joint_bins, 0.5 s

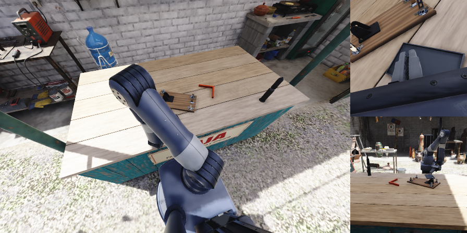R joints -36 54 126 -101 63 5, 411 15 813, 67 -60 -44, -70 -71 -9, 5. Torso joints 455. Base. Camera 9 132 1469, 54 -18 -82, -31 -95 0

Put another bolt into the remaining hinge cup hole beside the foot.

128 108 116 151 132 157 0 128 128 128 128
